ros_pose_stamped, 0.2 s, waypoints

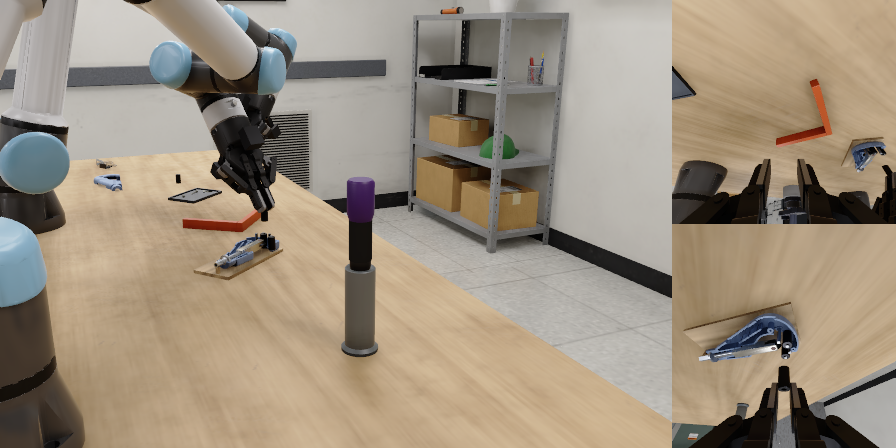R 470 65 864, 22 -54 -81, 92 40 -1, 12. L 490 334 896, -49 -29 -82, 50 -87 0, 28. Camera 148 -1066 1163, 37 89 -29, 92 -38 0
right_pose: {position: {x: 0.4697, y: 0.0647, z: 0.8641}, orientation: {x: 0.522, y: 0.796, z: -0.172, w: 0.253}}
right_gripper: {position: 0.0118}
left_pose: {position: {x: 0.4904, y: 0.3341, z: 0.8957}, orientation: {x: 0.922, y: 0.245, z: -0.289, w: 0.079}}
left_gripper: {position: 0.0283}

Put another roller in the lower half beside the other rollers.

right_pose: {position: {x: 0.4775, y: 0.0656, z: 0.8491}, orientation: {x: 0.517, y: 0.800, z: -0.165, w: 0.258}}
right_gripper: {position: 0.0000}
left_pose: {position: {x: 0.4905, y: 0.3342, z: 0.8957}, orientation: {x: 0.922, y: 0.245, z: -0.289, w: 0.080}}
